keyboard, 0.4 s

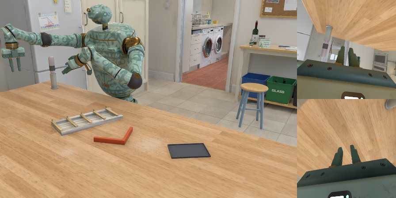R -760 345 1465, 0 100 1, 80 0 60, 24. L -485 362 1488, -77 56 31, -38 -1 -93, 13. Base. Camera 1286, 0 33 94, 100 -1 0

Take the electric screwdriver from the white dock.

B -14 -61 -0.1
